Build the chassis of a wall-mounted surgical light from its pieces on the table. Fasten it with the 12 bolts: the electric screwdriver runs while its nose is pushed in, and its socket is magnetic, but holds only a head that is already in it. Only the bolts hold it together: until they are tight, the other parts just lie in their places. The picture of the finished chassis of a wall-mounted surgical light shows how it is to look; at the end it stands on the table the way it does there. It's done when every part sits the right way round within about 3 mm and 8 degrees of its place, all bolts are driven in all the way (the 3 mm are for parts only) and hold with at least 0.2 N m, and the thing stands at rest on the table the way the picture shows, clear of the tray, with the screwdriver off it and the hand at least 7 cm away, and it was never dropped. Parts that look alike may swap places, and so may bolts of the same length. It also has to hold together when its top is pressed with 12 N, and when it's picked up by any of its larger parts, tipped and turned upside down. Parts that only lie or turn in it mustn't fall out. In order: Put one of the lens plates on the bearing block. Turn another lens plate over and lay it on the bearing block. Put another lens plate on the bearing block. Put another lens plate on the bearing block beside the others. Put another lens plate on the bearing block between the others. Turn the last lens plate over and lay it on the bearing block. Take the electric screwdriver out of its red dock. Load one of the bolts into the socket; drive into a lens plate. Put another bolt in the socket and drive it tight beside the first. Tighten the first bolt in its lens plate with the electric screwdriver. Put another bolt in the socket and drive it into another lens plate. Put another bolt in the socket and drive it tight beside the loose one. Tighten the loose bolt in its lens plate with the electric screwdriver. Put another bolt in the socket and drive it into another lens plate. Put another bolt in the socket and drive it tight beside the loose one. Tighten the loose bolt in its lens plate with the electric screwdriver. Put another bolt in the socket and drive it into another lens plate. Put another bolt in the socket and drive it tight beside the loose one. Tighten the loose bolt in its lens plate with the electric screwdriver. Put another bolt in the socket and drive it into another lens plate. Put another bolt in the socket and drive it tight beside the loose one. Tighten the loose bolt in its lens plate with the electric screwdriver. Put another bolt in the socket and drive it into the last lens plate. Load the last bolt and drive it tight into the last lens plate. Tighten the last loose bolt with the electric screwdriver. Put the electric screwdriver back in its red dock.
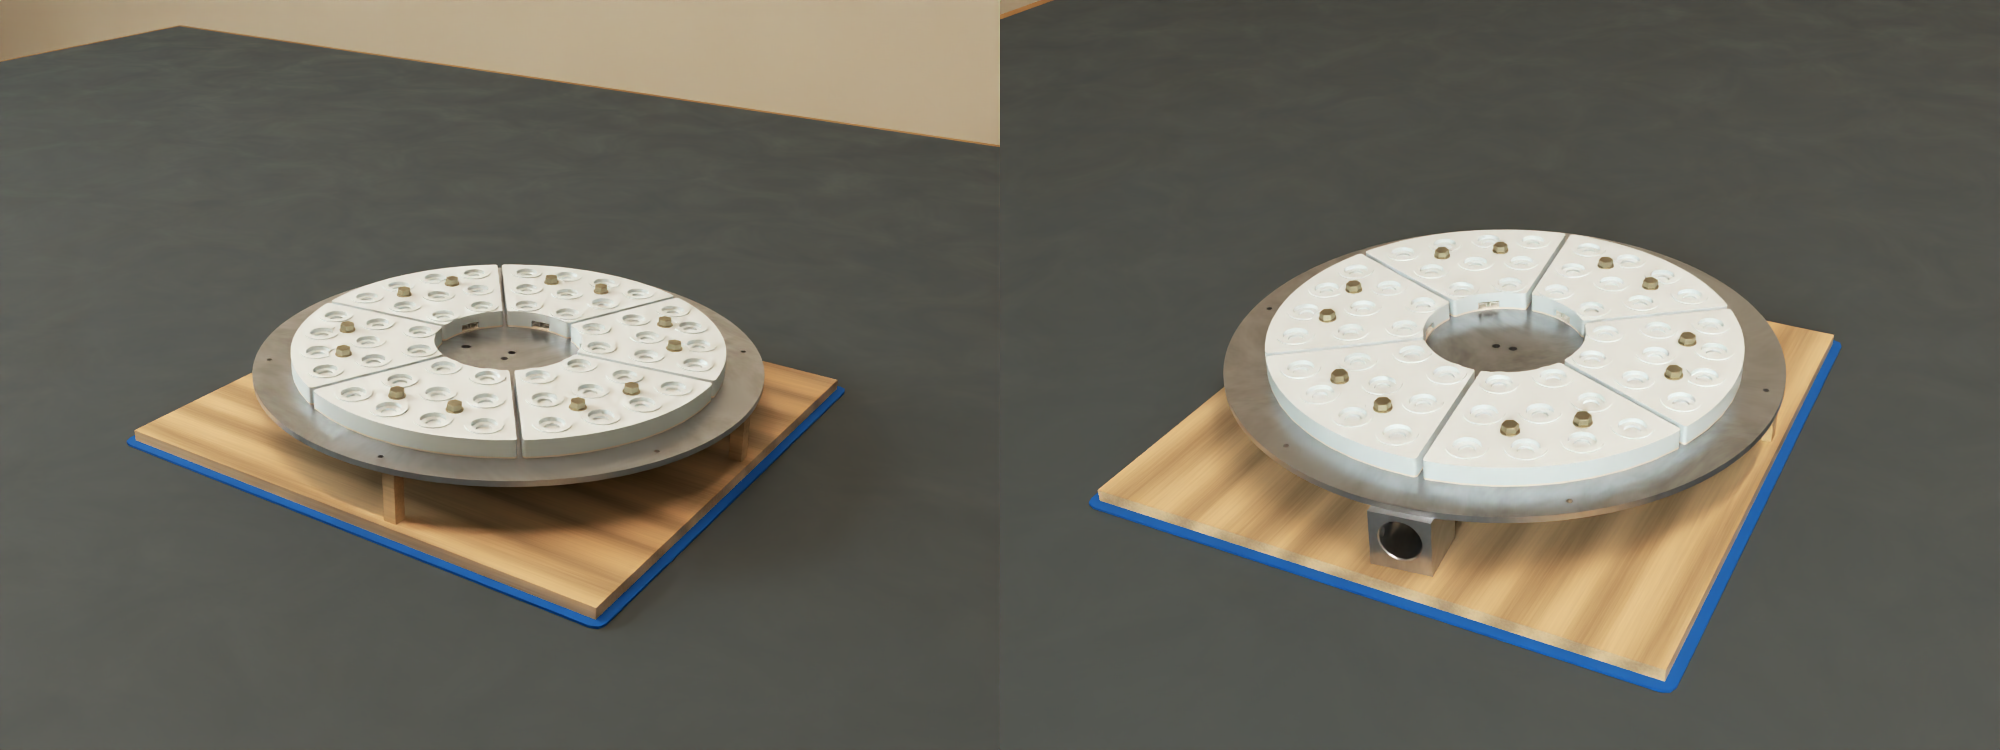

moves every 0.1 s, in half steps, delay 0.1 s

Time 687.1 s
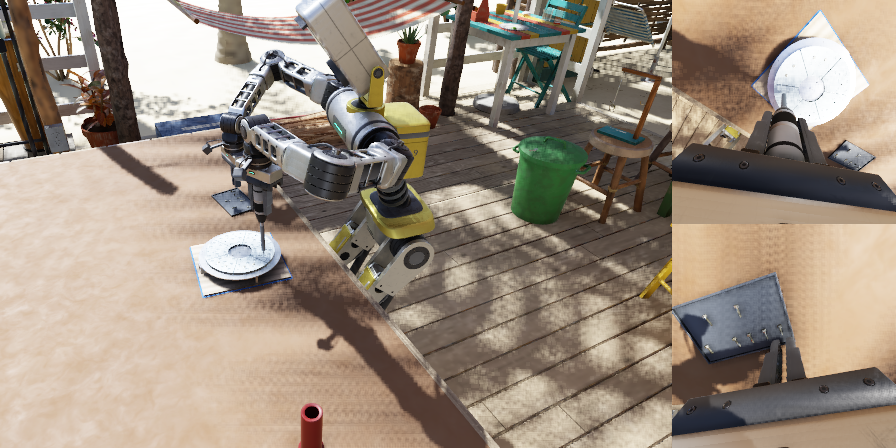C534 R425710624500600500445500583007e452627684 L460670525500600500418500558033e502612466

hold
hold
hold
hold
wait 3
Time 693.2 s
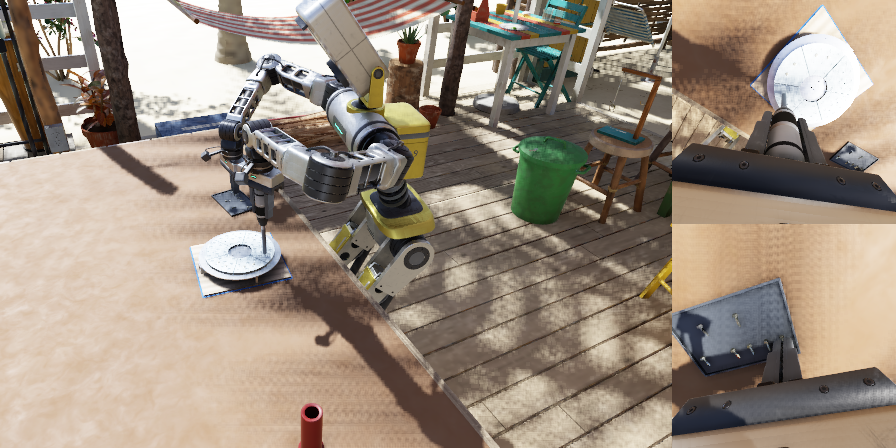C534 R424715622500600500445500583001e450630682 L461674525500600500418500558033e501614466

L500504500
L500508500
L500510500
L500510500
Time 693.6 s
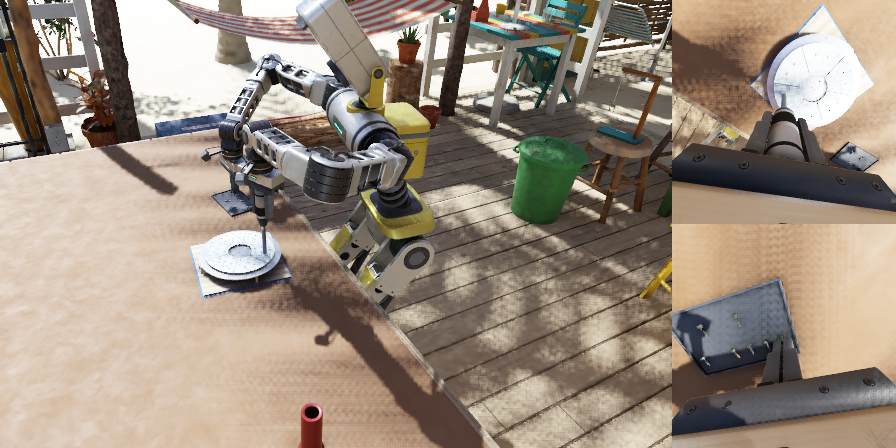C534 R424715622500600500445500583001e450630682 L461674526500600500418500557033e501614466

hold
hold
hold
L500506500
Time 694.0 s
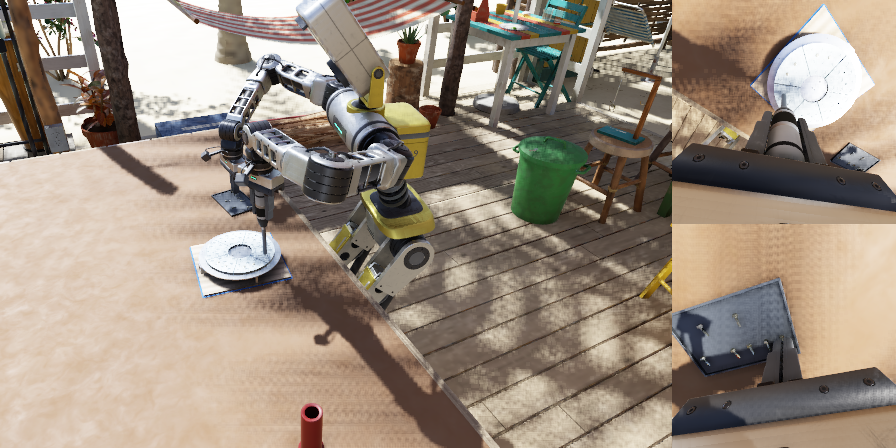C534 R424715622500600500445500583001e450630682 L461674526501600500418501558033e501614466

hold
hold
hold
hold
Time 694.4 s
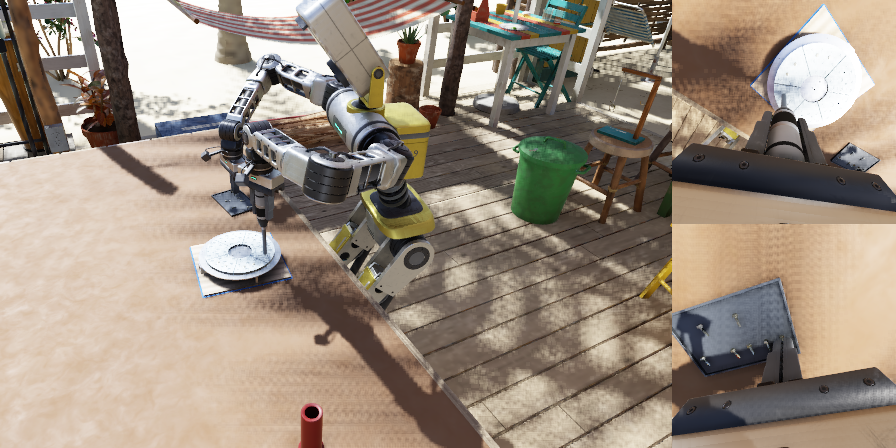C534 R424715622500600500445500583001e450630682 L461675526501600500418500558033e501614466

hold
hold
hold
hold
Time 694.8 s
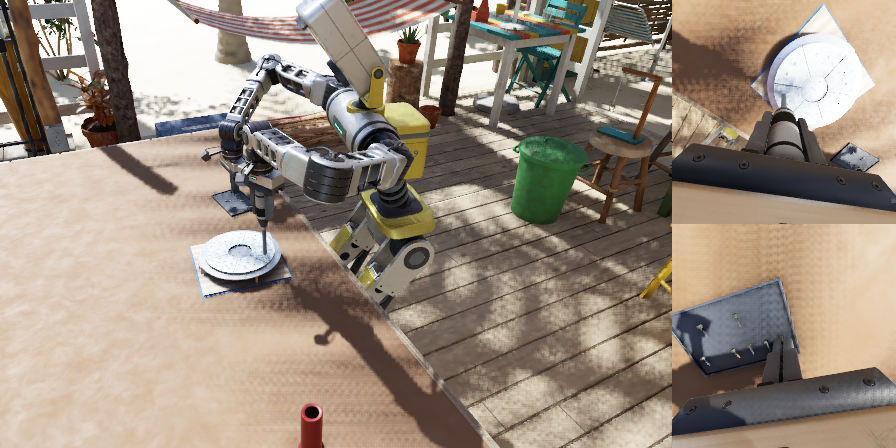C534 R424715622500600500445500583001e450630682 L461675526501600500418500558033e501614466

L500506500
hold
hold
L500508500
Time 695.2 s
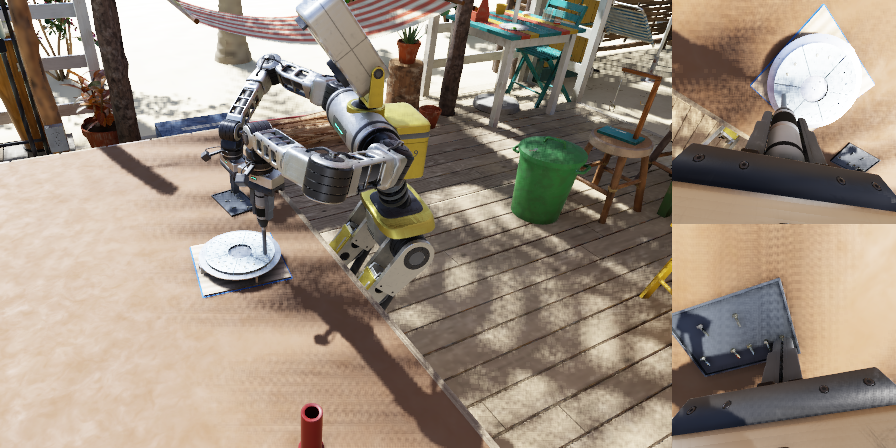C534 R424715622500600500445500583001e450630682 L461675526501600500418500558033e501614466

hold
hold
hold
hold
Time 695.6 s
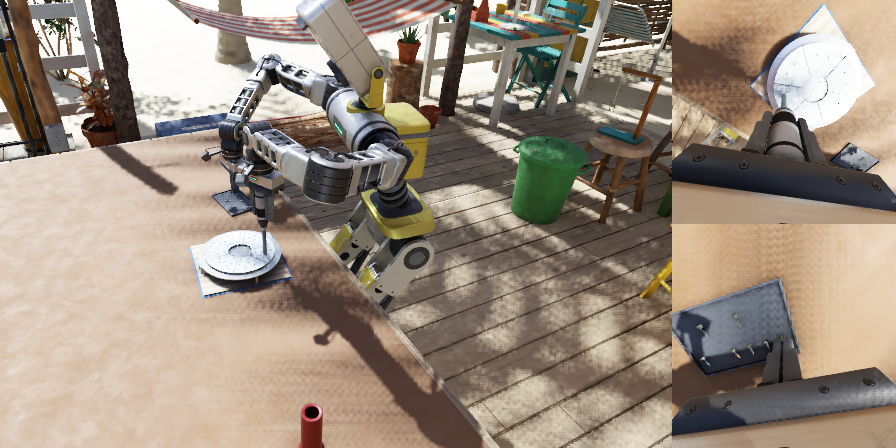C534 R424715622500600500445500583001e450630682 L461675526501600500418500557033e501614466

hold
L500504500
L500500500
L500498500
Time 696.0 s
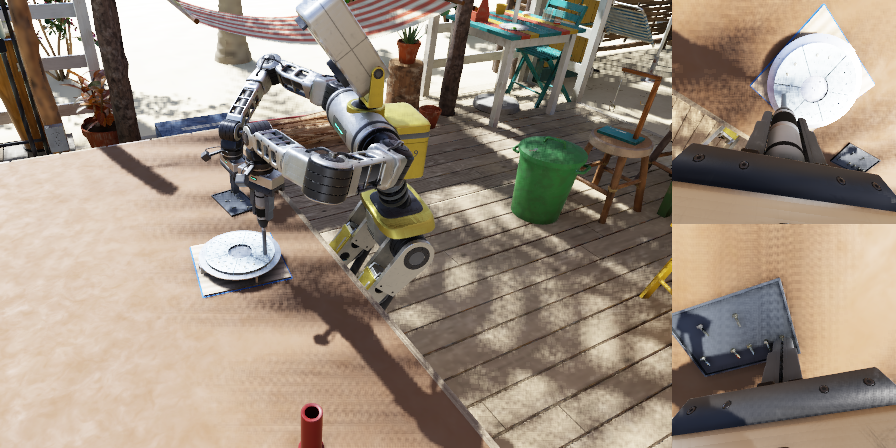C534 R424715622500600500445500583001e450630682 L461675526500600500418500558033e501614466

L500498500
L500498500
hold
hold
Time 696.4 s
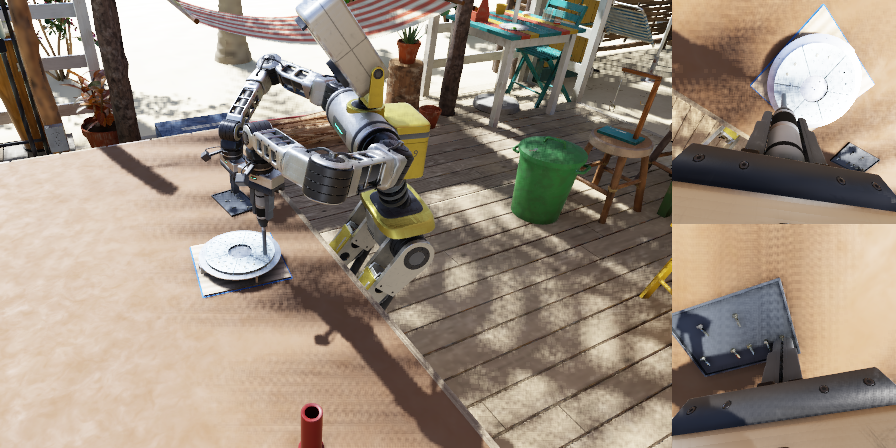C534 R424715622500600500445500583001e450630682 L461674525500600500418500558033e501614466

hold
hold
hold
hold
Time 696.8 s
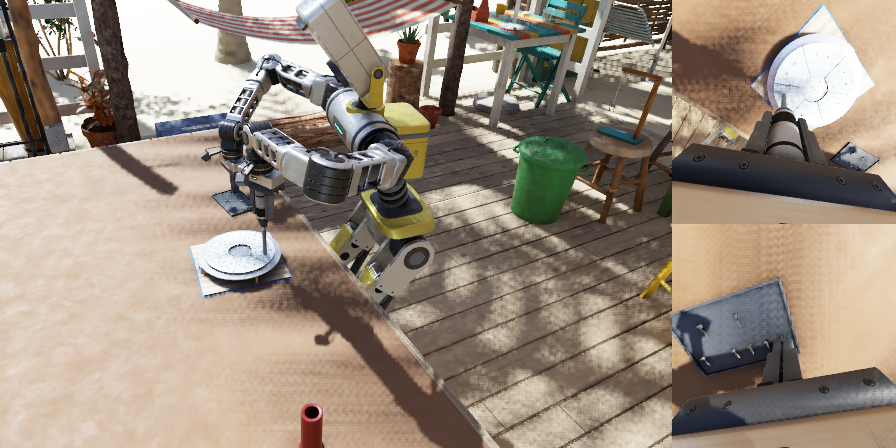C534 R424715622500600500445500583001e450630682 L461674525500600500418500558033e501614466

hold
hold
hold
hold
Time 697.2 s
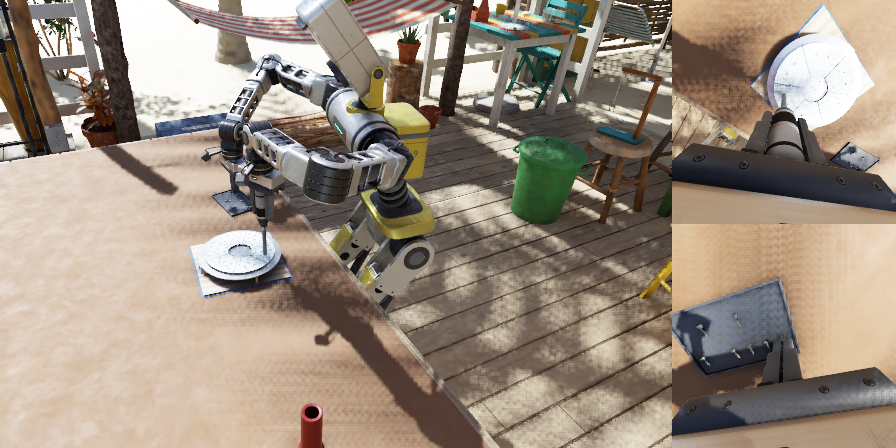C534 R424715622500600500445500583001e450630682 L461674525500600500418500558033e501614466

hold
hold
R500498500 L500496500
R501496498498498499500 L499492502
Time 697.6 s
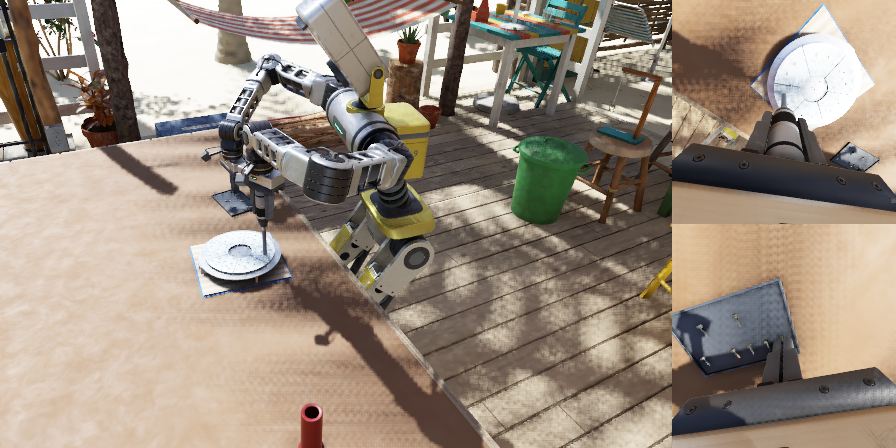C534 R424715622500600501445500583001e450630682 L461674525501600500418500558033e501614466

R502490494494496498500 L495486507
R504486489490492498500 L492482514
R507484477484484496500 L489478524
R509484465477476493500 L483474534
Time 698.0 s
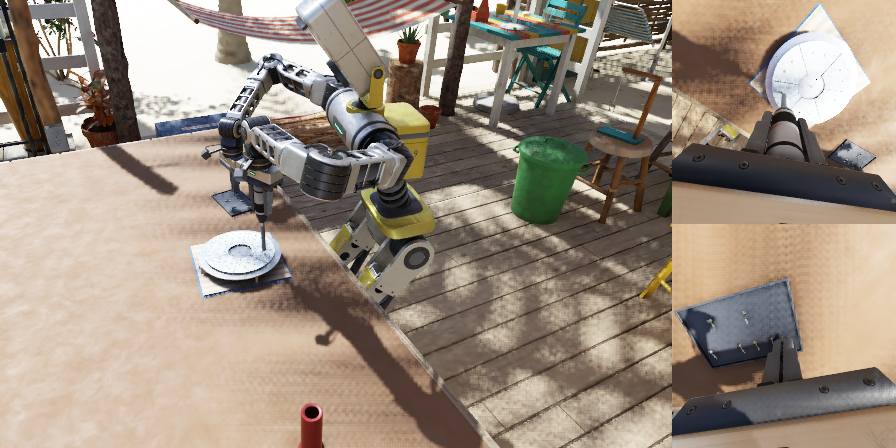C534 R425712619502600493439507579001e451630684 L459671528500600500418500558033e499612468

R511484455466466493500 L476470546e464474538
R515482446455460493500 L469466557
R519482434448454495500 L466462566
R519482428441450498500 L463464569
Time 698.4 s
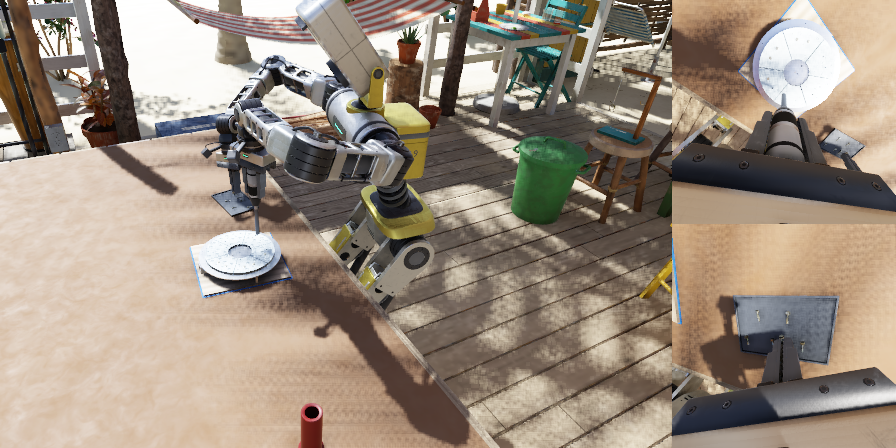C534 R428709607513593465420531552001e453633686 L453664540501600500418501558033e489607478

R520482426437452503500 L461470568
R519480428433454506500 L464476565
R522478427431458512500 L469482557e470484555
R522476427430462516500 L476488546
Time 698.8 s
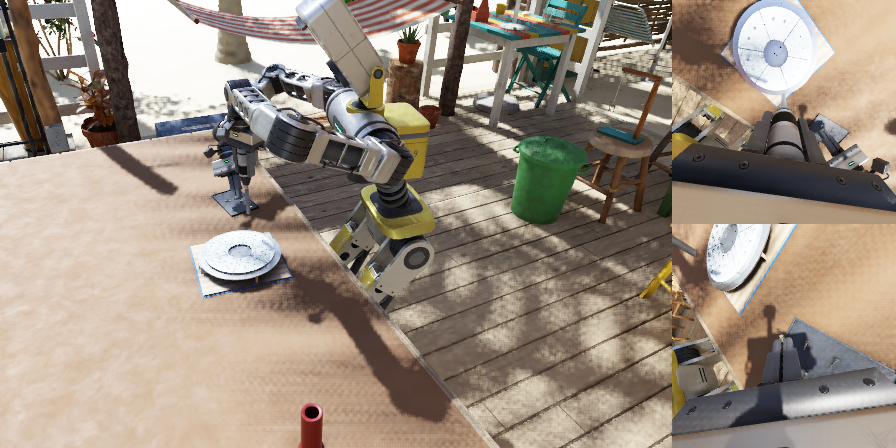C534 R433704591528567432409541502001e453642686 L445658555501600500418501558033e481603492

R520476431431468518500 L483494532
R520476433432472521500 L489498524
R519476434438478521500 L492502514
R519480439446484518500 L495502507
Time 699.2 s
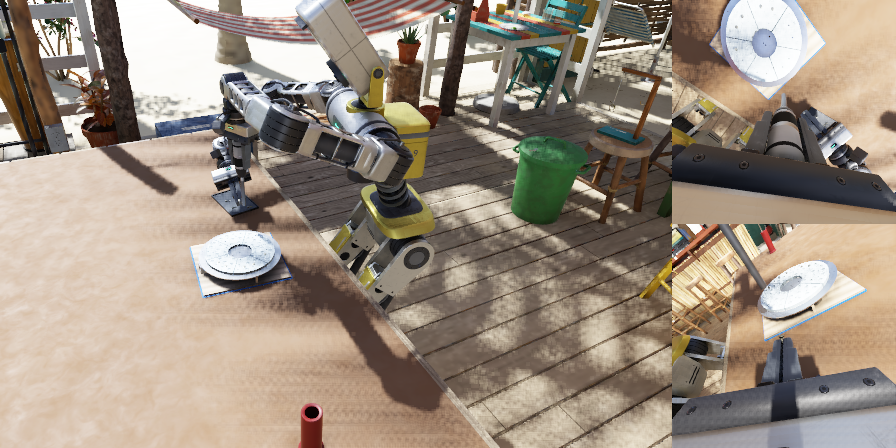C534 R437699576538533413408519466001e452655681 L442658560501600500418500558033e478603498

R521486446458490514500
R520490454469494509500 L500500500
R516494463480496507500
R513496471490498505500
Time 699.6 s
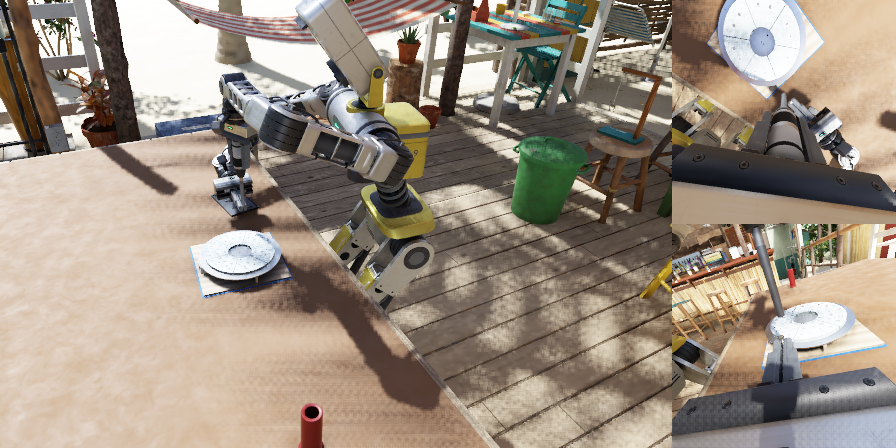C534 R441696565541513410409502458001e452665674 L442658561500600500418500558033e477603498

R508498479
R507500488
hold
hold
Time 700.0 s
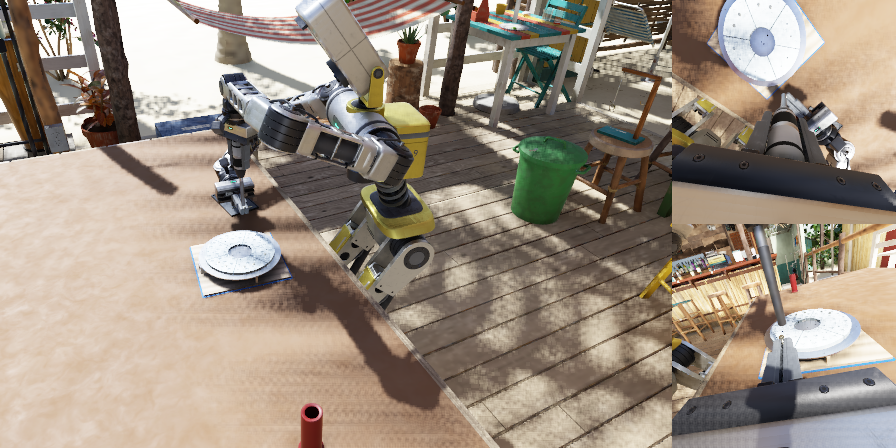C534 R442696562541512410409500458001e451666673 L442658561500600500418500558033e477603498

R500500500
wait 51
L500500504
L500502506
L501506509
L502508511
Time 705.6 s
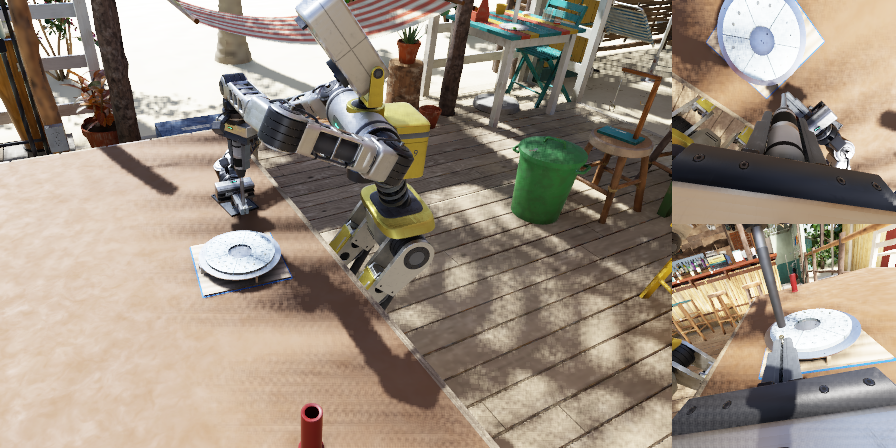C534 R442696562541512410409500458001e451666673 L442659561500600500418500558033e477604499

L501508509
L500506504
L499504502
L500504500
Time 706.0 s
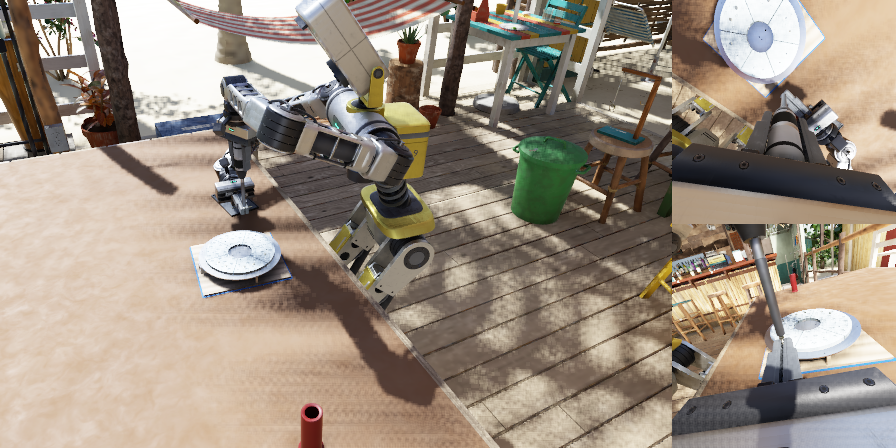C534 R442696562541512410409500458001e451666673 L442661563501600500418500558033e476604499

L500506500
L500506500
L500508500
L500510500
